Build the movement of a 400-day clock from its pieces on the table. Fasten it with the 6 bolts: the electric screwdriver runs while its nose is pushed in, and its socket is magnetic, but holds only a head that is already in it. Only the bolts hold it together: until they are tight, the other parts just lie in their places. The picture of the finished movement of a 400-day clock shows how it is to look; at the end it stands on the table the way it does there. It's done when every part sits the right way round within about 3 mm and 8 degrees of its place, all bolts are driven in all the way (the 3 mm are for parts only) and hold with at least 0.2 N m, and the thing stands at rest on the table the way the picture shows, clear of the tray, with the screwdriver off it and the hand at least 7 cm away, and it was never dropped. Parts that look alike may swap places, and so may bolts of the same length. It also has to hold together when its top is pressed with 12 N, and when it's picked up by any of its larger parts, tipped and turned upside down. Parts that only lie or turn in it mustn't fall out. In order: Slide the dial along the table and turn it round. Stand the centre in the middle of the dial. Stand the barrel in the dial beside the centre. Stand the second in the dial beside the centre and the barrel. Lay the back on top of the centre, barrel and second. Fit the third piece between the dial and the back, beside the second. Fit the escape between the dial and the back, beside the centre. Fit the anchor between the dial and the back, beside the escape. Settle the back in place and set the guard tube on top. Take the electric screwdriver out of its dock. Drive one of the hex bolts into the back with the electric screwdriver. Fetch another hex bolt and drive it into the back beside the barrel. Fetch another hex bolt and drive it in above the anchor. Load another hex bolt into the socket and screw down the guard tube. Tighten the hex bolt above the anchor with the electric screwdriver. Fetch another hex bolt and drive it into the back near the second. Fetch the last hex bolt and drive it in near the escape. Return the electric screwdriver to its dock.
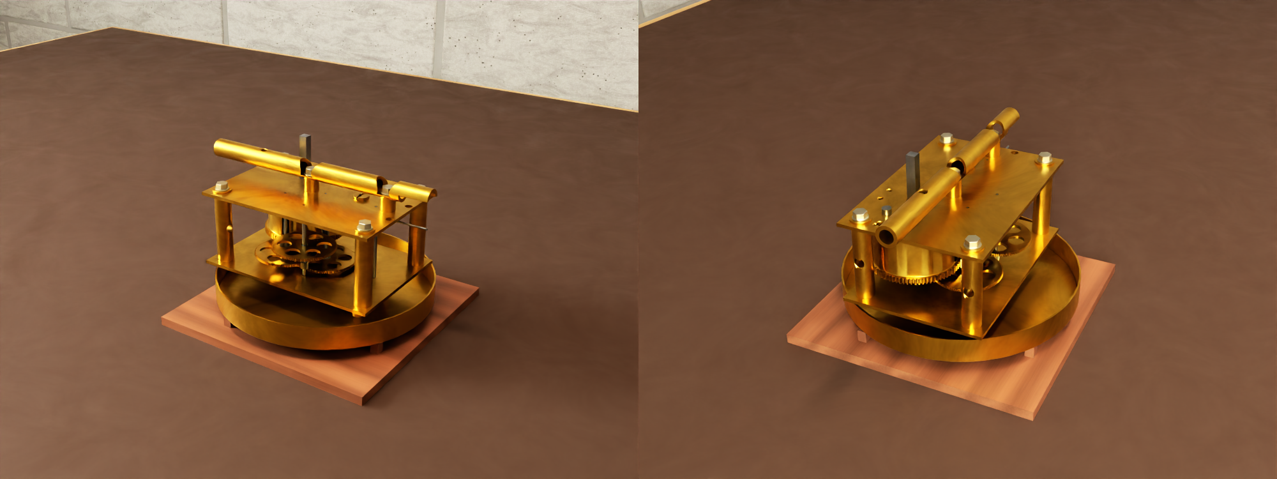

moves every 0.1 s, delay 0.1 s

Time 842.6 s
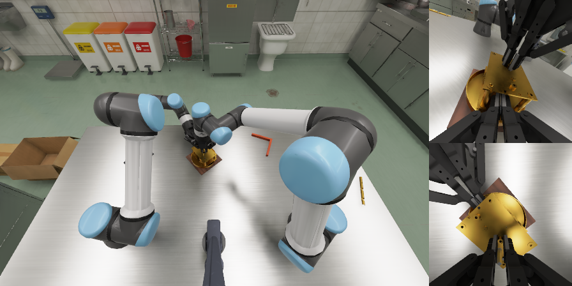C553 R488690377500600500600500495009 L479700392545535418426464444001

hold
hold
hold
hold
hold
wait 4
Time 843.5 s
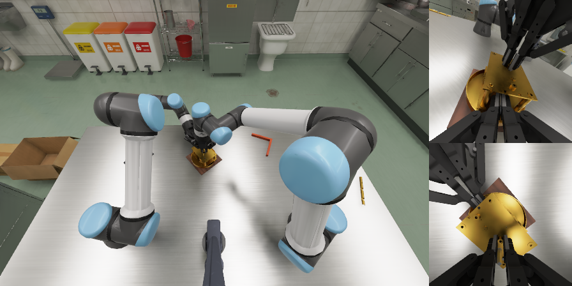C553 R488690377500600500600500495009 L479700392545535418426464444001

hold
hold
hold
hold
hold
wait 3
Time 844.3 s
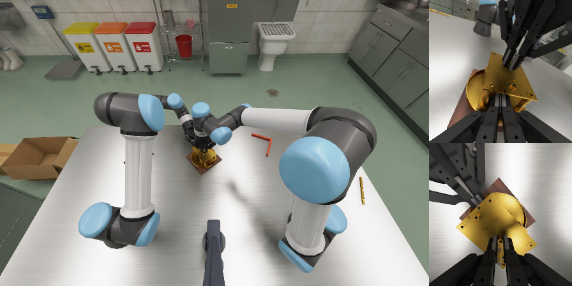C553 R488690377500600500600500495009 L479700392545535418426464444001

hold
L500500500
hold
hold
hold
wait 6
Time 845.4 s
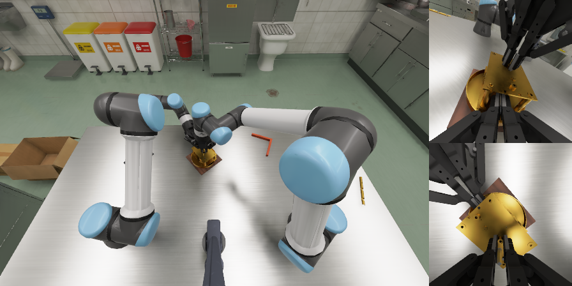C553 R488690377500600500600500495009 L479700392545535418426464444001

hold
hold
hold
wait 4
L500499500503502500500
L501499499506503501500
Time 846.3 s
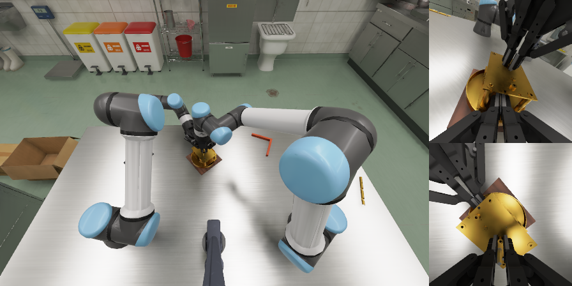C553 R488690377500600500600500495009 L479700392545535418426464444001

L501499499506503500500
L500500499504503497500
L500500499504504495500
L500500499505506496500
L500500499505505496500
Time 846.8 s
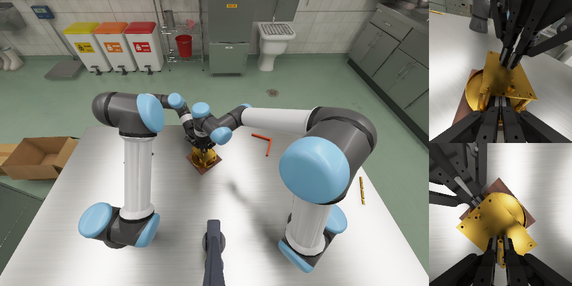C553 R488690377500600500600500495009 L479700391542540419421471446001

L499500499504502495500
L499500499505501495500
R500501501 L499499499506501495500
L499499498505500496500
L499500498504500495500
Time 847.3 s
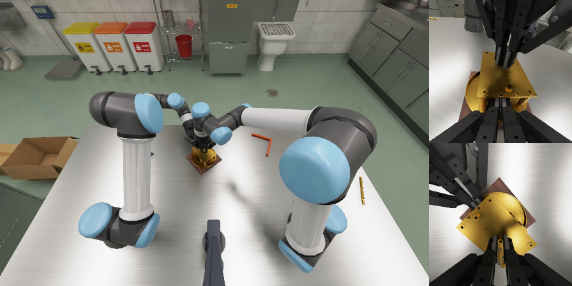C553 R487690377500600500600500495009 L479700391541545420416483448001

L499500499503500495500
L499500499503499495500
L499500499503497496500
L498500498503496497500
L499500499503497498500
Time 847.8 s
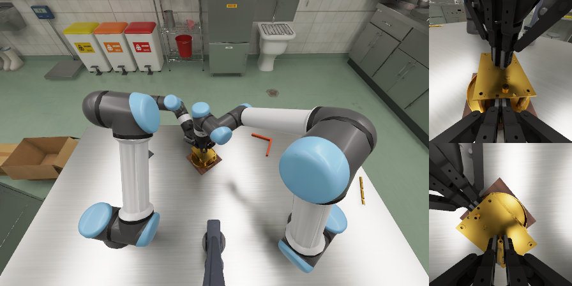C553 R487690377500600500600500495009 L479700390547546424417494445001

hold
hold
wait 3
L500501499
hold
hold
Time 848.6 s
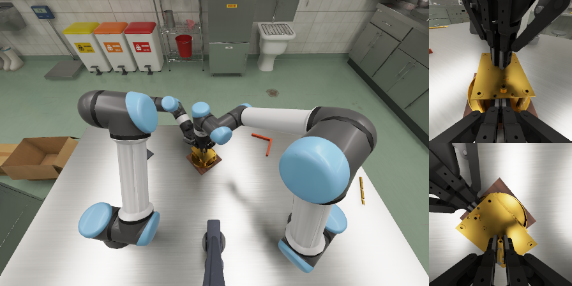C553 R487690378500600500600500495009 L478700390549547427418496443001

hold
hold
hold
hold
hold
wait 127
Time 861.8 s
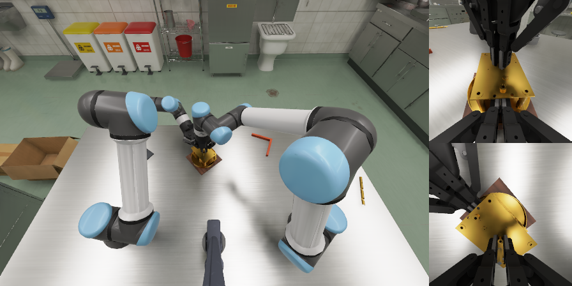C553 R487690378500600500600500495009 L478700390549547427418496443001

hold
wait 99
L500501500499500500500
L501501500497501501500
L501501501496503502500
L502500501497504504500
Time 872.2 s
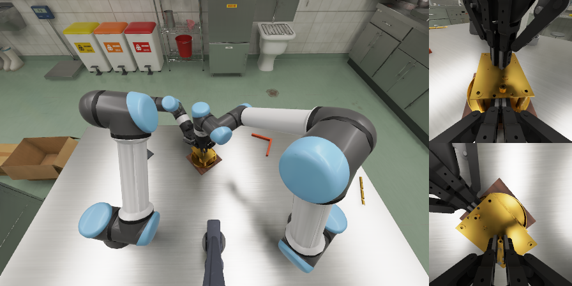C553 R487690378500600500600500495009 L478700390549545425418495443001

L501500501497503505500
L501500501497502505500
L501501501498500505500
L501501501498499504500
L500501500498498502500
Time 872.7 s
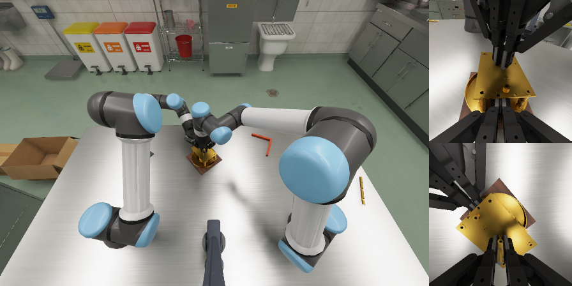C553 R487690378500600500600500495009 L479700391542545421416485447001

hold
L500500500
hold
hold
hold
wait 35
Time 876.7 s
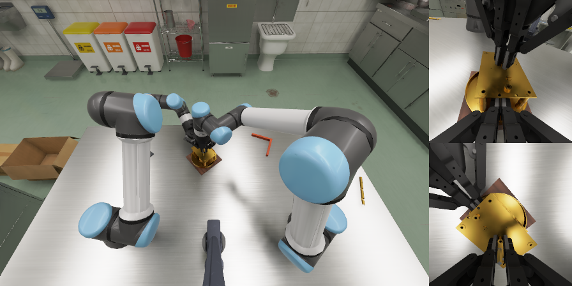C553 R487690378500600500600500495009 L479700391542544421418482446001

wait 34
L500500500501501500500
L500501499
L500501499502501498500
L500500499503502496500
L500500499504500496500
